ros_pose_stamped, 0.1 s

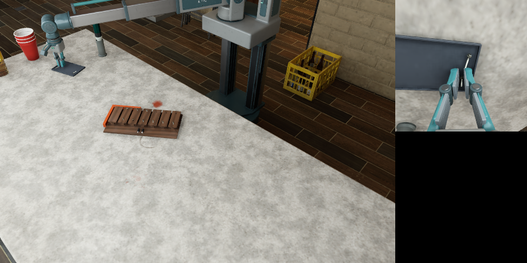R 878 -463 19, -2 -9 -100, 47 -88 7, 10. Base. Camera 1465 1122 936, -52 -51 -68, -70 72 0
pose: {position: {x: 0.8778, y: -0.4629, z: 0.0187}, orientation: {x: 0.969, y: 0.243, z: -0.019, w: 0.042}}
gripper: {position: 0.0095}
base: {forward: 0.0000, left: 0.0000, turn_left: 0.000}

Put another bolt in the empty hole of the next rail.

pose: {position: {x: 0.8778, y: -0.4627, z: 0.0180}, orientation: {x: 0.969, y: 0.243, z: -0.019, w: 0.042}}
gripper: {position: 0.0000}
